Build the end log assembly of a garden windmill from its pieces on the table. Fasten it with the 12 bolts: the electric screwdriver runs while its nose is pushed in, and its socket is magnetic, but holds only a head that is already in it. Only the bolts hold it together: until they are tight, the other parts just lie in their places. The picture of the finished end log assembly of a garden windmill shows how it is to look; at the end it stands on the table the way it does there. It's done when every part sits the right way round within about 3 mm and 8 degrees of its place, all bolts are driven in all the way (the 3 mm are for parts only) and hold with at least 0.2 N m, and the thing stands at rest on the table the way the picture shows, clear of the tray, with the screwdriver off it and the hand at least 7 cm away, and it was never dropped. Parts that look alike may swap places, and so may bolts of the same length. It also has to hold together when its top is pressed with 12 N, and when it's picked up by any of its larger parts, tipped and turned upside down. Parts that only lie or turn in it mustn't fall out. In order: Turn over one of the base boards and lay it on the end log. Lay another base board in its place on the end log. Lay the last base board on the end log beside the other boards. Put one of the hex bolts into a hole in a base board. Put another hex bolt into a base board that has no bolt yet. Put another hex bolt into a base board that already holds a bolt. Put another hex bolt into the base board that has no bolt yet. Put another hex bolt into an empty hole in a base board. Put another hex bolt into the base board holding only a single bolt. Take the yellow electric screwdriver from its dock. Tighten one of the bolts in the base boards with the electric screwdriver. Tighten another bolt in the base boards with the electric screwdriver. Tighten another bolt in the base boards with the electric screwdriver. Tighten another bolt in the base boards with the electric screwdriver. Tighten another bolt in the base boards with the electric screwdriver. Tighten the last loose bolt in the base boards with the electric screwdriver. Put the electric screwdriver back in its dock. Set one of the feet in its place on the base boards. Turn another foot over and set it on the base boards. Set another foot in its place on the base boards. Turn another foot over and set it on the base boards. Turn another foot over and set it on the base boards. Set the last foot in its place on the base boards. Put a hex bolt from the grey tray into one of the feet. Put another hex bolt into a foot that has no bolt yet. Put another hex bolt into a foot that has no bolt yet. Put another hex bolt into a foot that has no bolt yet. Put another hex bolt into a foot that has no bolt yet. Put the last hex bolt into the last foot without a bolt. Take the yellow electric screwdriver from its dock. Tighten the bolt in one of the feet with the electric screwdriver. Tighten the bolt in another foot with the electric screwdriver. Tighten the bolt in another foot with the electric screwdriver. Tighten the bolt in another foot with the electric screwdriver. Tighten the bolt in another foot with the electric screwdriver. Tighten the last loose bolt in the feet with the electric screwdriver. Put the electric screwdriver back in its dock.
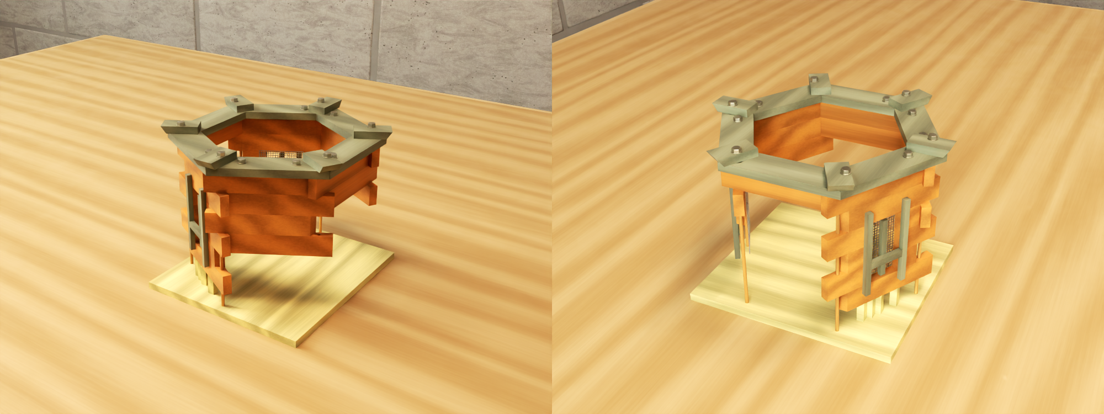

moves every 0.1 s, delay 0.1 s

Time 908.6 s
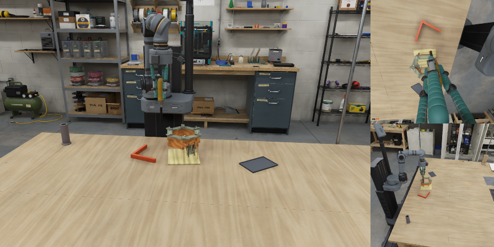C520 R472578559498600500431499573030e456506615

hold
hold
hold
hold
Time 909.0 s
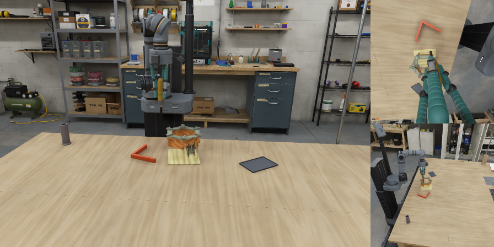C520 R472578559498600500431499573030e456506615

hold
hold
hold
hold
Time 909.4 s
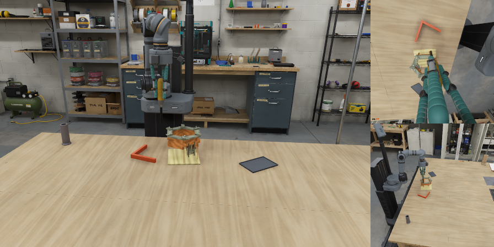C520 R472578559498600500431499573030e456506615

hold
R502499500
R505500500
R507501501499501500500
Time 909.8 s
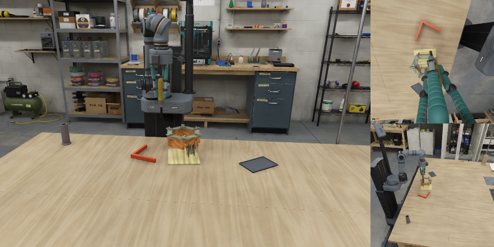C520 R472577559498600500432499573030e456506615

R508501501
R508501501
R508502500500501499500
R508502500
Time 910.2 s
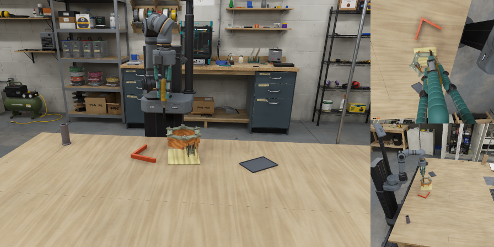C520 R476578559498600499432500574030e458506615

R508501500
R508501500499500500500
R507502500
R504503501499501499500
